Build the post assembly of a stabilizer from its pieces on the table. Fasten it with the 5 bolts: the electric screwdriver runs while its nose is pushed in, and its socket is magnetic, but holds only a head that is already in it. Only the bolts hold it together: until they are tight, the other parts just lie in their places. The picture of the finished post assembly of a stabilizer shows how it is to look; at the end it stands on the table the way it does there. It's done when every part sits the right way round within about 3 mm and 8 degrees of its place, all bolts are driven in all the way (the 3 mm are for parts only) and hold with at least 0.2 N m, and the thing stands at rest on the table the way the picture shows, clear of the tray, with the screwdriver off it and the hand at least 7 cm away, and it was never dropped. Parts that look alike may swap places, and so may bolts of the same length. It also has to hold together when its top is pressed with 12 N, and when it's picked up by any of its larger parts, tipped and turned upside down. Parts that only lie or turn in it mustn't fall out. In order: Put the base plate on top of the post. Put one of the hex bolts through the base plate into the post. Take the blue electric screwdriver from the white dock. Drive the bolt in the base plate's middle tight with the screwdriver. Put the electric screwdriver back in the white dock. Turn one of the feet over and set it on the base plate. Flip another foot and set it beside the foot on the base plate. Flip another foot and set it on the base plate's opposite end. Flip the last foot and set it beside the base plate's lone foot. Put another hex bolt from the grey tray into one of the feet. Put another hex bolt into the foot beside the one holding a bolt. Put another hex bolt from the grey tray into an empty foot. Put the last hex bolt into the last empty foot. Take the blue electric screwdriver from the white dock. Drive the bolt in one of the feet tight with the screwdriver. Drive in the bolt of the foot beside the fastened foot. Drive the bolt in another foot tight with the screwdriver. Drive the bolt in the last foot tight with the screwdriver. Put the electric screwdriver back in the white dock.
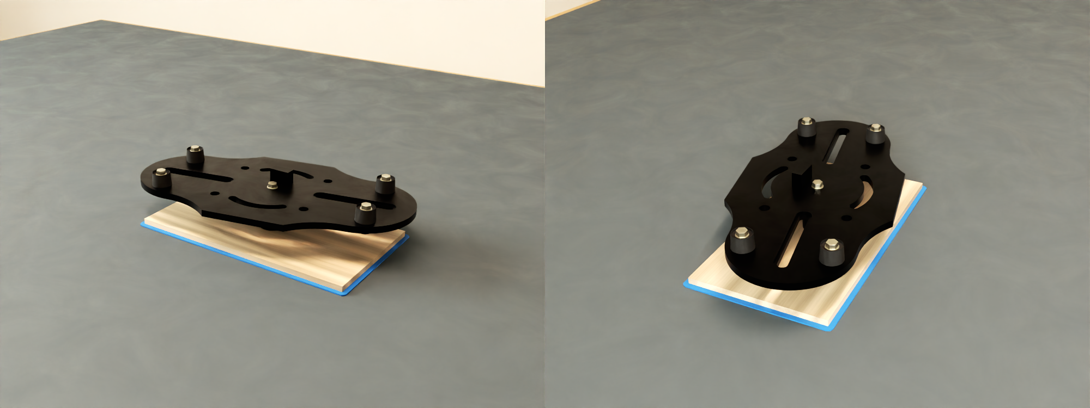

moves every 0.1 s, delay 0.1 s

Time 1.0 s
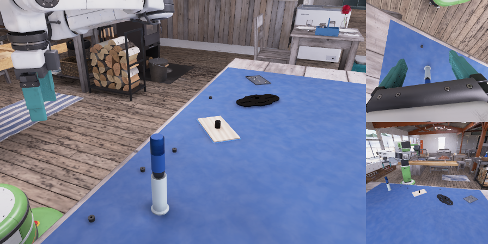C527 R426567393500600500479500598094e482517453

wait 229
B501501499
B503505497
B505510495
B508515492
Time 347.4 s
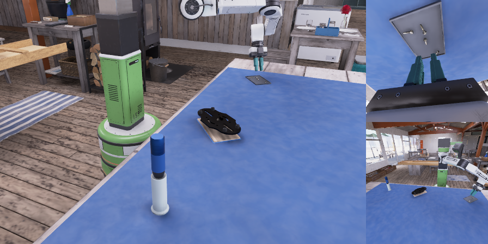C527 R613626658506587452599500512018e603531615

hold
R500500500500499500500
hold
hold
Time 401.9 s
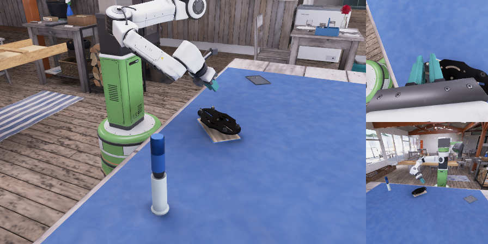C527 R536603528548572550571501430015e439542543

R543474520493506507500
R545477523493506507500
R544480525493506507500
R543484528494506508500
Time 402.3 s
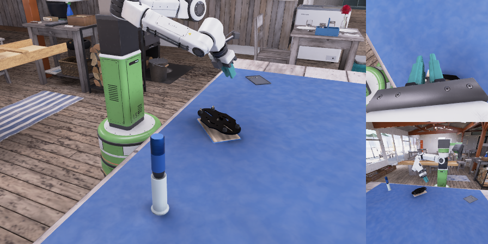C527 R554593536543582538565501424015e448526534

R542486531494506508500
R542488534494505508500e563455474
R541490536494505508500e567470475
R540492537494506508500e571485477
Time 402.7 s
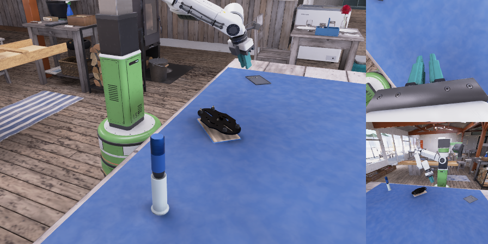C527 R571587550535590527559501419015e471506522

R538495539494506509500e574496482
R535496541494506509500e578503486
R534497543494507509500e582510491
R532498544495507509500e586504500
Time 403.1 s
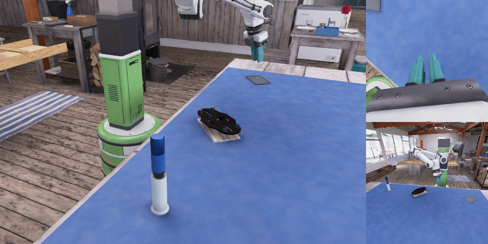C527 R587585566525595516552501415015e502503514

R530501546495506509500e586506509
R526502547495506509500e584504518
R523504549495506509500
R520505550495506509500
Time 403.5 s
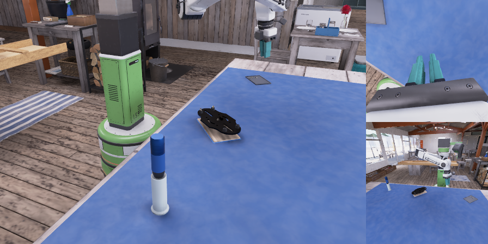C527 R599586585513599507544501410015e538506517

R517508551496505510500
R514509552496505510500
R511511553496506509500
R509514553496506509500
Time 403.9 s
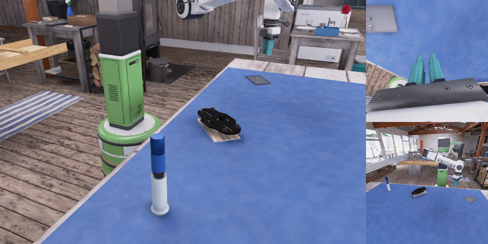C527 R606590610498600499536500407015e574507539

R506516553497506510500
R504518553497505510500
R501520553497505510500
R499522552497505510500
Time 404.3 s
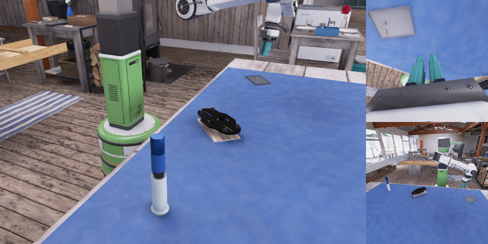C527 R608597629484599495529500404015e588512555

R498523550498506509500
R496526548498506509500
R495530545498506509500
R494533541498505509500
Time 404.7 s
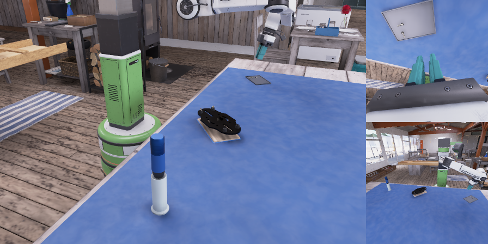C527 R607609652468595493520500402015e601527581

R493534533499504508500
R493531526500504507500
R495527519500503505500
R497523515500502503500
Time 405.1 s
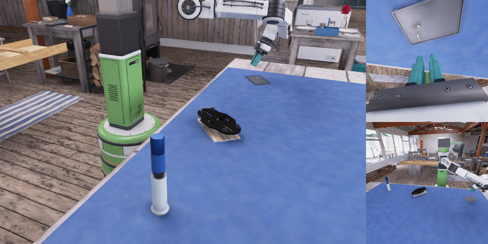C527 R604621663458591494515500401015e603538592

R499517510
R500511505500501501500
R500505502
hold
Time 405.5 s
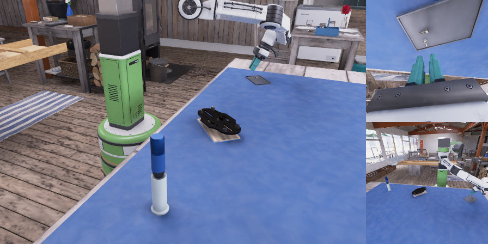C527 R604627667456589494513500401015e603544598

hold
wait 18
R500502500
R500505500
R500510500500499499500
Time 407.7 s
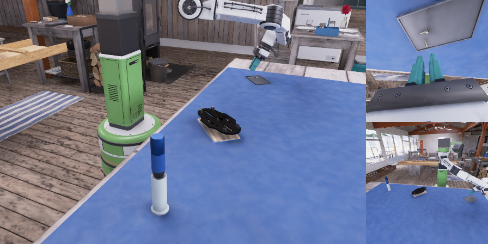C527 R604628667456590494513500401015e603545598

R500514499
R500517499500499500500
R500518499
R500516500
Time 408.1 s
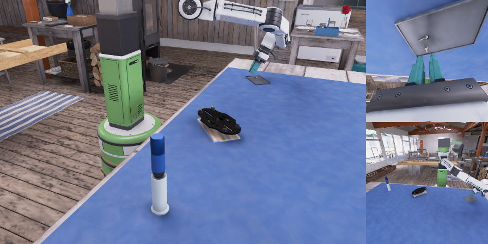C527 R604634666456590494514500401015e602549599

R500512499
R501508499
R501504500
R500502501
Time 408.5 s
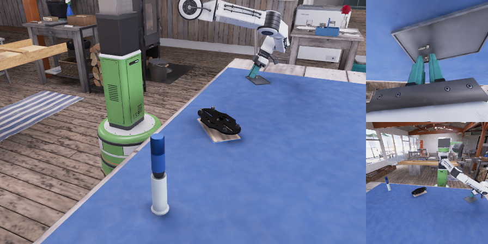C527 R604639666456590494514500401015e602551600

R499502500
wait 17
R499502500500500500485
hold
hold
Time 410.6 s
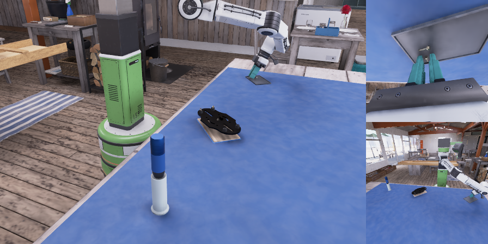C527 R604639666457590494514500401012e602552600

hold
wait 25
R499501499
R499499499
R499495498
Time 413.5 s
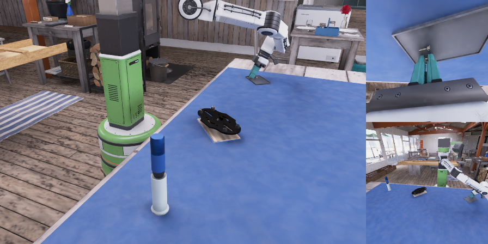C527 R604639666457590494514500401008e602552600

R498491497500499499500
R497487493500499498500
R495484487500498498500
R494482479500498497500
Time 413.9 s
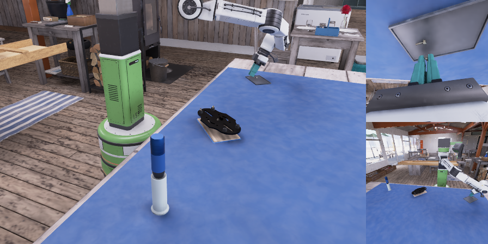C527 R603635664458591493516500401008e602549598

R493480472501497496500
R489480464501497495500
R486481458501496494500
R484484453501496493500
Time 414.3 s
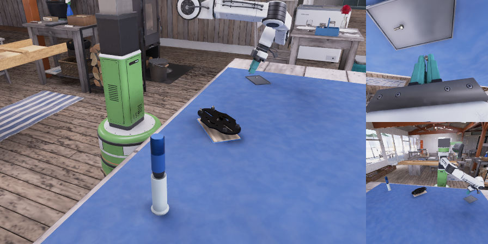C527 R600627651465593493520500402008e602540585

R483486451501496494500
R482488449502495494500
R482489448502495494500
R483491447501496493500
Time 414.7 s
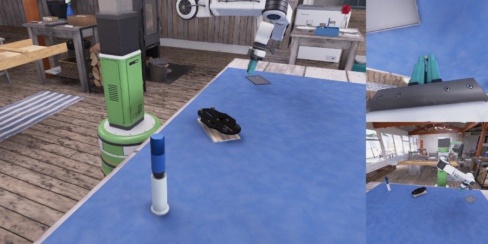C527 R592621630475597493526500403008e595529564

R485493448501496493500
R485494448502495494500
R484495446502495494500
R483496446502496494500
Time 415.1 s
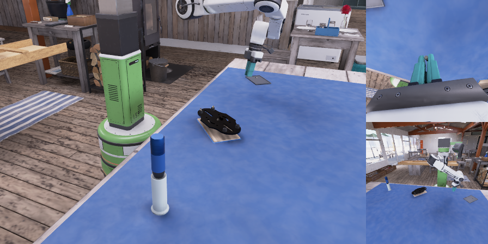C527 R586619608485599495532500405008e582520544

R482496446502496493500
R482496446502496493500
R482496447503496494500e433486462
R484497448503496494500e424497463
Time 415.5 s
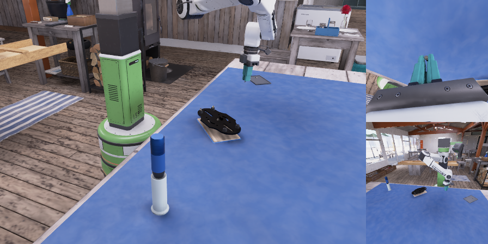C527 R579617586495600498538500407008e560512526

R485497448503495493500
R484498449502495493500e417503477
R482497449502496494500e415504485
R481498448503496494500
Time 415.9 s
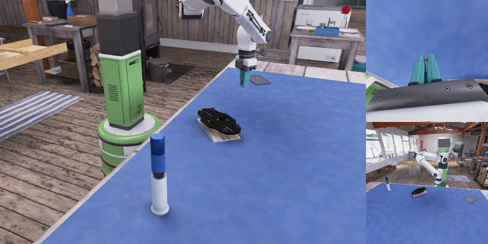C527 R572616564505600502544500410008e527511513

R482498447503496494500
R482499447503496494500
R482500447504495493500
R482501447504495493500
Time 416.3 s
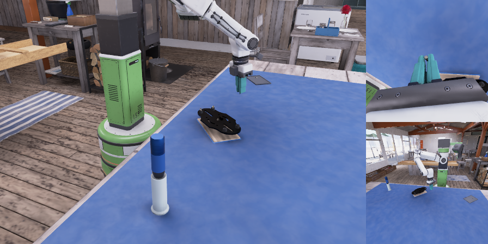C527 R564615542513599508549500413008e496511513

R483502446503495494500
R484503447503495494500
R485504447504495494500
R485505448504496494500
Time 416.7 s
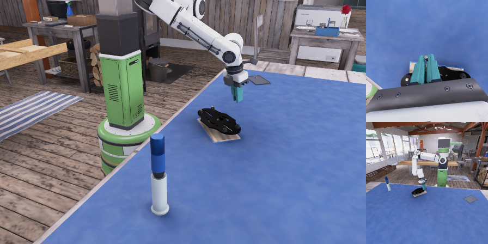C527 R557616520521597515555501416008e474518518

R485507449503496494500
R486508453503496494500
R488509458503496495500
R491509465502496496500
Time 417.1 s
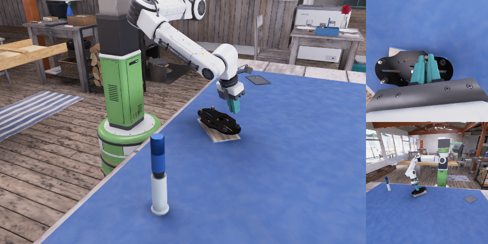C527 R551619500529593522560501420008e466532520

R493508472502497497500
R495507480501498498500
R497506487501499499500
R500504493
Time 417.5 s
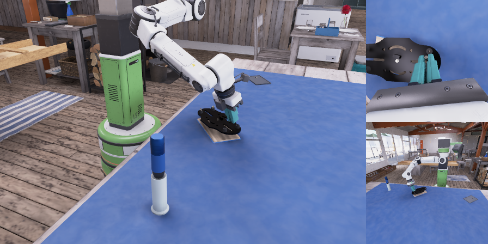C527 R548622489532591526563500422008e467540520

hold
hold
hold
hold
hold
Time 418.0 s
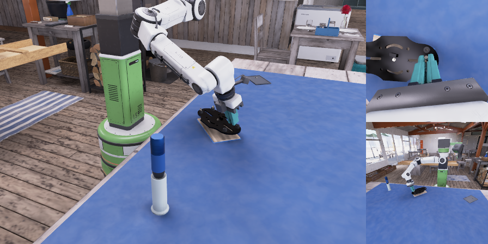C527 R549623488532591526563500422008e468541519

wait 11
R501500501
R504500503500500499500
R507501505
R510502507
R510503508
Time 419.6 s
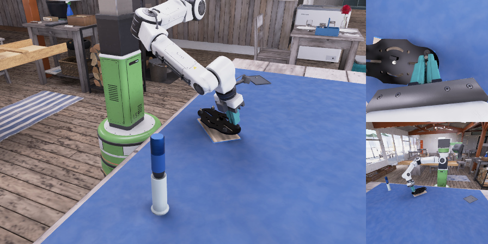C527 R551624489532591526563500422008e468542519

R508503506
R505503504
R503503502
R501503501
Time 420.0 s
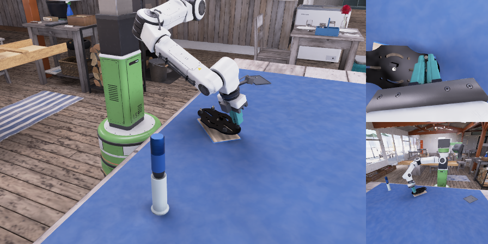C527 R554625491532591526563500422008e470542519

R500502500
R500501500
R500501500
hold
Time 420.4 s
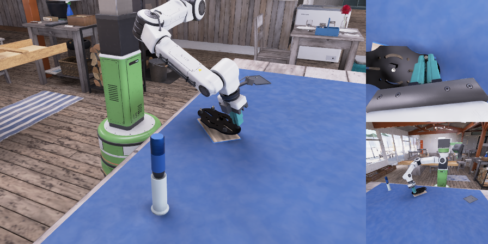C527 R554626491532591526563500422008e470543518

R501501501
R501501501
R501502501
R501502501501500499500
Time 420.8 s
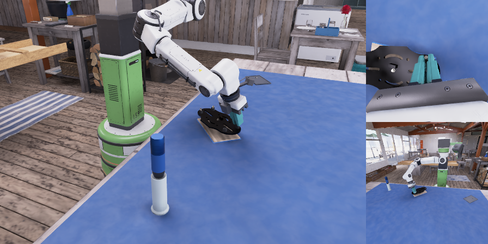C527 R554626491532591526563500422008e470543518

R501501501503500497500
R501501501506500494500
R501500501508500490500
R500500500509500488500
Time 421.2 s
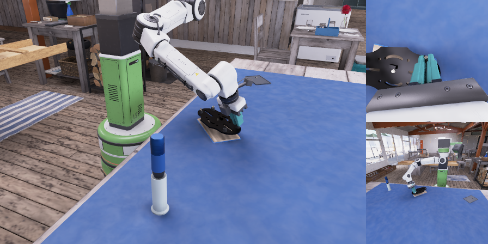C527 R554626492537587531563501422008e470546519

R499500499510500487500
R498500499511500487500
R498500499511500487500
R499501499510500487500
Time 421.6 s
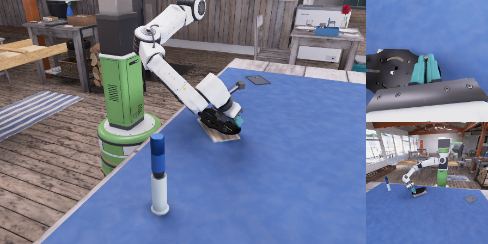C527 R554626491553573543563501422008e468558522

R499502499509500488500
R499502499508500490500
R500502500505500494500
R500502500503500497500
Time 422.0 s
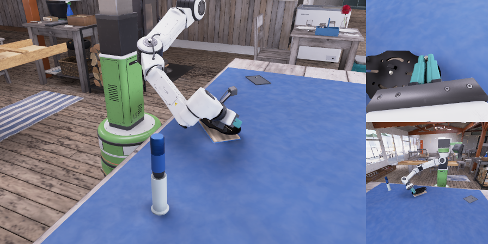C527 R553627491563558551563500422008e470567525

hold
R500501500500500500500
hold
hold
Re502517507
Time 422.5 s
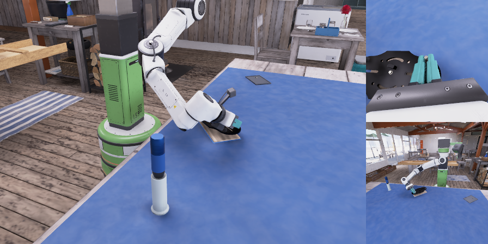C527 R553627491564556552563500422008e471569525

hold
hold
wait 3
R500501500500500500515
R500501500500500500514
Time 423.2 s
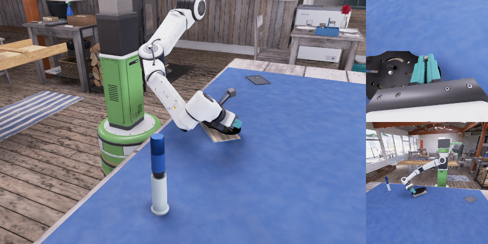C527 R553627491564556552563500422008e471574527

hold
R500501500499500501500
hold
hold
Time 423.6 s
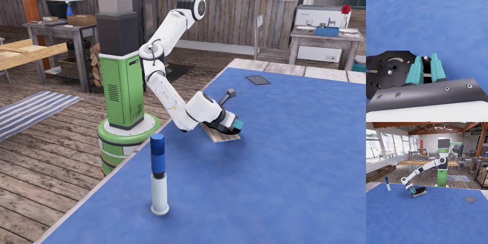C527 R553628491564556552563500422023e471574527

hold
hold
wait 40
R500499500
R500497500
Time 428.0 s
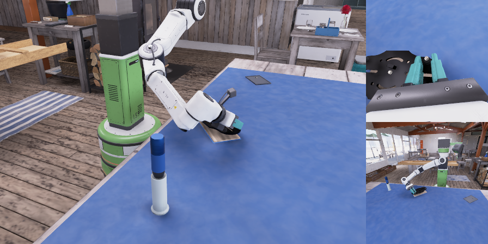C527 R553627491564557552563500422022e471573527

R500494501
R501490501500500500493
R502484502500501501500
R504477504499502501500
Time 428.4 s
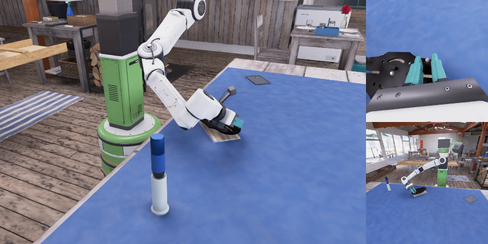C527 R554625491564557552563500422022e470573527

R507470507498504502500
R510465511498506504500
R515463517497508505500
R519463523496509506500
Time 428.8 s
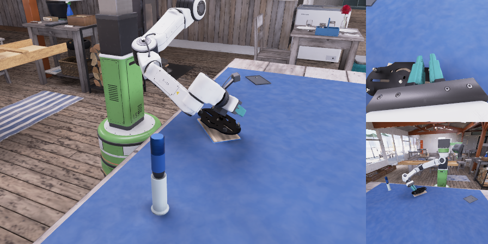C527 R557614494565560547559500419015e464567528

R523465527496511508500
R525467530495513509500
R526472534495514509500e494453493
R527475536496514509500
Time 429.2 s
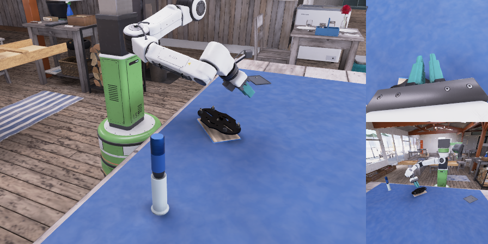C527 R566599504563570532545501411015e458554528

R527479538497514510500
R526480540497514510500
R526484543498514511500
R525487544498514511500
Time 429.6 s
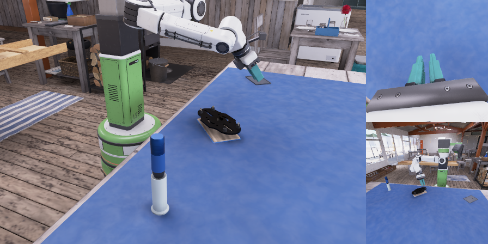C527 R577590520557581516526500403015e463529522

R524490546499514511500e557444489
R522492548500514511500e557471488
R522494547500514511500e559493485
R521496546500514511500e564505485
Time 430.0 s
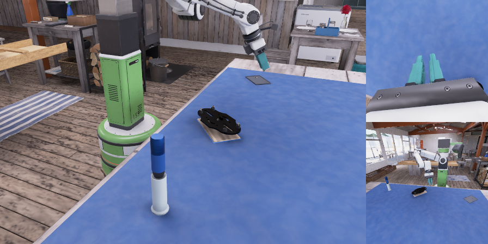C527 R587586539545589504507501400015e485505517

R521497547501514511500e571501491
R519499549501514511500e577497499
R518500550501514511500e578503504
R517500551502515511500
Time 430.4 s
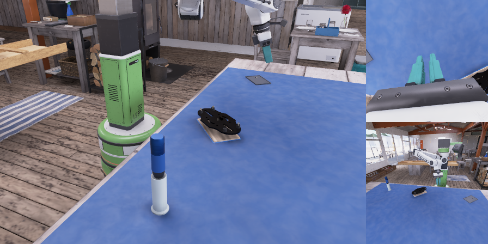C527 R595585559530595496487501401015e514505514

R516501552503515511500
R515502552504514511500
R514504551504513510500
R513505552504514510500
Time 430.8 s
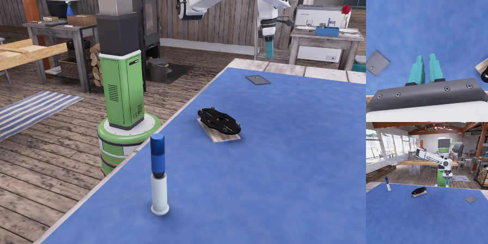C527 R602585580514599495466500406015e545506520

R511506554505514510500
R509507556506514510500
R508509556506513509500
R508512555507513509500
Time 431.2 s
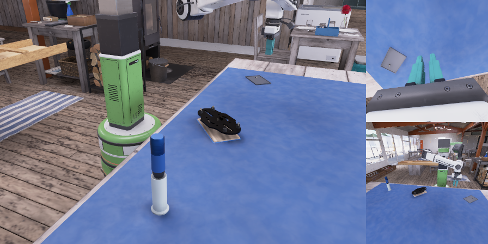C527 R607588603499600501448500415015e568510533

R508514554507514508500
R507516554507514508500
R506518554508513508500
R505521553509513507500
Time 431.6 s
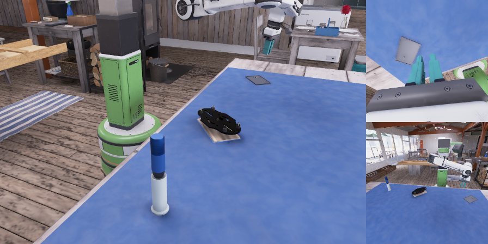C527 R610594626487599511432500426015e583518546

R504523551509514506500
R503524550509514506500
R503529546509514506500
R502534542509513505500
